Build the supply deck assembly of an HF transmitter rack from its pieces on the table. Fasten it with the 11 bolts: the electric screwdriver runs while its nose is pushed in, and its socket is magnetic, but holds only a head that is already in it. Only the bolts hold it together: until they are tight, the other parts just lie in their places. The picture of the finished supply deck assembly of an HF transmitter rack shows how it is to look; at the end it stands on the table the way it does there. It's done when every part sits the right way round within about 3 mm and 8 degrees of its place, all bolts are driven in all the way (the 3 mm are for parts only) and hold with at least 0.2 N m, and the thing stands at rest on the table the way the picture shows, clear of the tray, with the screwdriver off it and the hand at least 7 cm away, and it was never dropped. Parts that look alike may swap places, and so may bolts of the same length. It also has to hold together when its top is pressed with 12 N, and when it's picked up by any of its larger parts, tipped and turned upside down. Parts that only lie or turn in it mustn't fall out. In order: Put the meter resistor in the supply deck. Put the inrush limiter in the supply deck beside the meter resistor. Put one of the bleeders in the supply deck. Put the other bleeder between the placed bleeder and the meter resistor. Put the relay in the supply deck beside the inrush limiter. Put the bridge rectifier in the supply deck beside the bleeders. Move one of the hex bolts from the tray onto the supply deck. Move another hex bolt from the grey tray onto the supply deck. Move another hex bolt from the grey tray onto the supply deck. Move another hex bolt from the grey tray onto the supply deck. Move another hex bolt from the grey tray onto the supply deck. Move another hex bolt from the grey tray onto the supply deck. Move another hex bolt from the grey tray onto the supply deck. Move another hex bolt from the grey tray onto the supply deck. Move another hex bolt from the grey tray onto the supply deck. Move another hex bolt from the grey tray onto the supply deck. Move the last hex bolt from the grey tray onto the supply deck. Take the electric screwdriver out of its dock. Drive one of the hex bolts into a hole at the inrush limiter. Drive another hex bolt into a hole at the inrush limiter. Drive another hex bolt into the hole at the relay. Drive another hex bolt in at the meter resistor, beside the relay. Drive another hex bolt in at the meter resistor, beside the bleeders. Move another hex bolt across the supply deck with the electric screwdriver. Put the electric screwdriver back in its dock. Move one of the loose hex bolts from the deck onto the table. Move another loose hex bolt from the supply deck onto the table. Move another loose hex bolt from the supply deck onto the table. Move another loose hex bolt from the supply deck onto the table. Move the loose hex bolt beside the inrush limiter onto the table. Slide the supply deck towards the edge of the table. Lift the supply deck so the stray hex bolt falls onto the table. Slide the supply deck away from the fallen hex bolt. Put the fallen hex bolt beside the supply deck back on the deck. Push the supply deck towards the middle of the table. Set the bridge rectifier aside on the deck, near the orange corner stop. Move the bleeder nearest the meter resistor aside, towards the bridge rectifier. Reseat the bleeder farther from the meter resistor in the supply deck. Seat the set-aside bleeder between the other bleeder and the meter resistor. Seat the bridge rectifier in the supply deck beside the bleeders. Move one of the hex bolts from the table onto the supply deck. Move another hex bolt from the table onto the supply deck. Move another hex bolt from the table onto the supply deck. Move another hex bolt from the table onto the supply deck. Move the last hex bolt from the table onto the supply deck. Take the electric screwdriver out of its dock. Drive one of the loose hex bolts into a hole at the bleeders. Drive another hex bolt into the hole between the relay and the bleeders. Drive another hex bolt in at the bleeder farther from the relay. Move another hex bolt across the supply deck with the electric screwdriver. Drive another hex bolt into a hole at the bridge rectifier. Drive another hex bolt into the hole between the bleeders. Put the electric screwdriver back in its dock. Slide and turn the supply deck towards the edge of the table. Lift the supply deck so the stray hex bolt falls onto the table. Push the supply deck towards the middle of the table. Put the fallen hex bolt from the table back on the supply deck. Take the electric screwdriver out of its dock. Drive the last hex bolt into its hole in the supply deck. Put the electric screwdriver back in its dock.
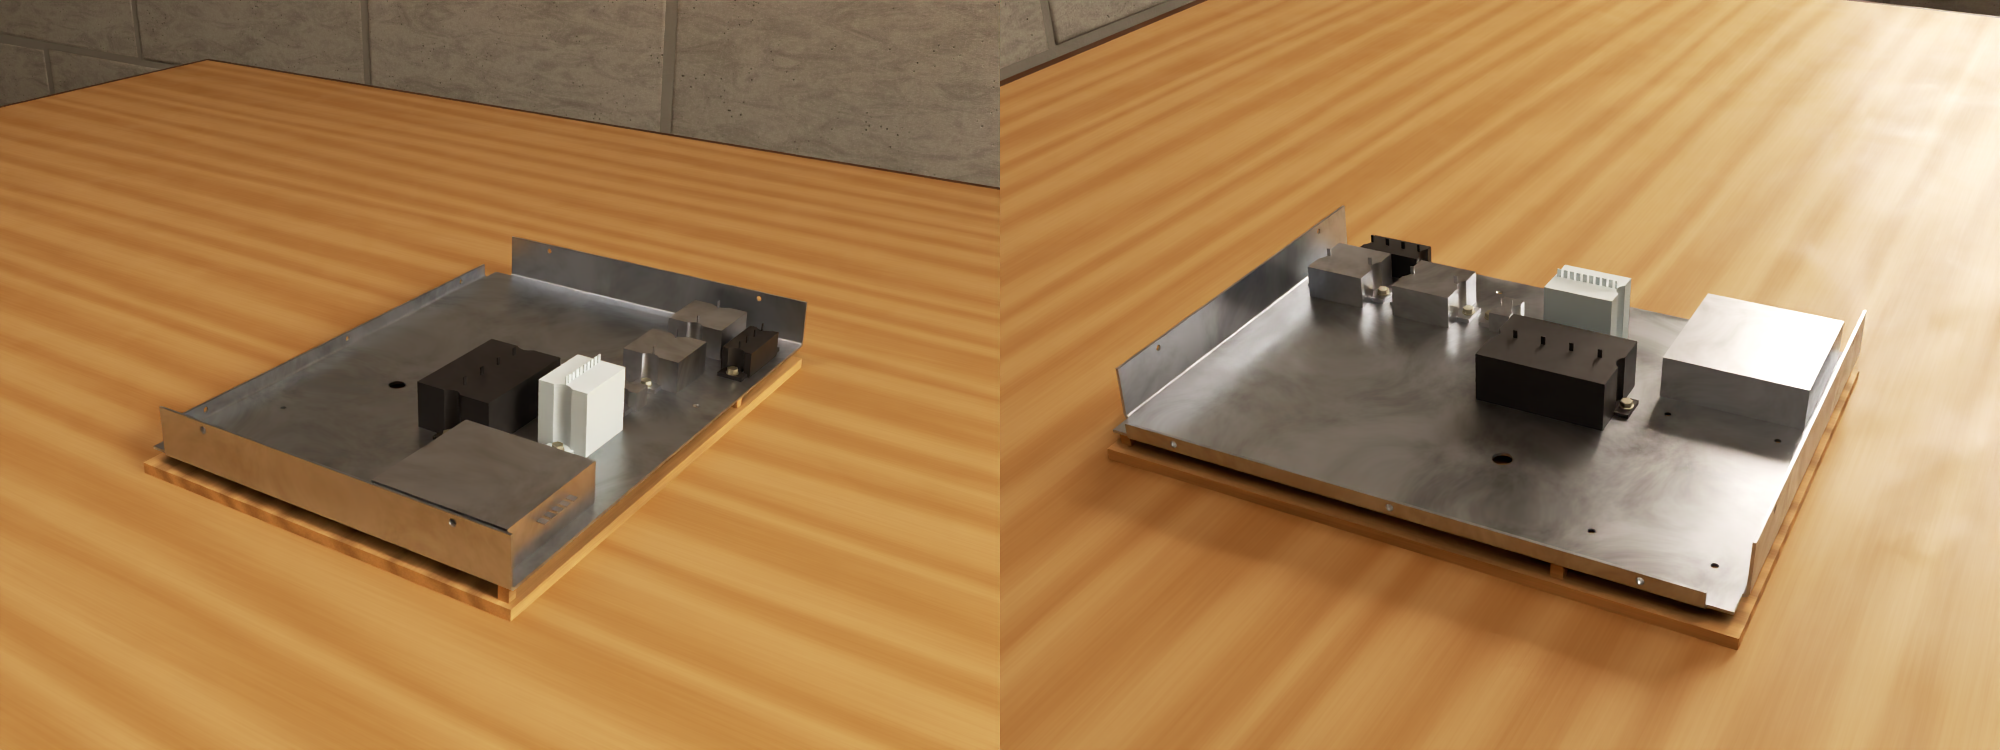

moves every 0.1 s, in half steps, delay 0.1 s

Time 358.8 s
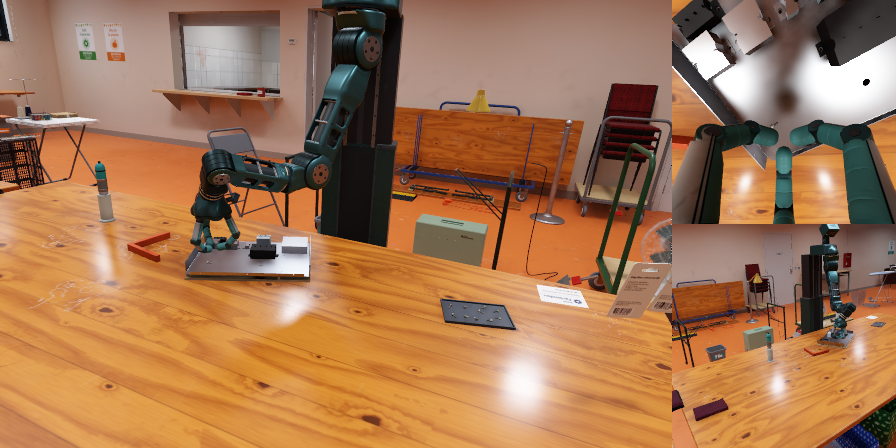C520 R428611497500600500556500417015t500484636i514508636m487508636e487564525

R573478478500472500500
R589488473500466500500
R601496468502462499500
R607500466500460497500
